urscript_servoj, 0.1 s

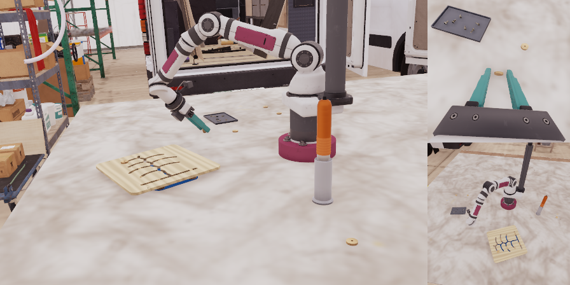R joints 31 65 74 -61 86 -60, 275 -322 20, -61 -29 -74, -43 91 0, 36. Camera 439 1155 443, -13 -94 -31, -99 15 -6
servoj([0.5370, 1.1323, 1.2899, -1.0622, 1.4933, -1.0464])
rq_move(141)

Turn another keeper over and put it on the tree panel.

servoj([0.5901, 1.0329, 1.4092, -0.9257, 1.3005, -1.0244])
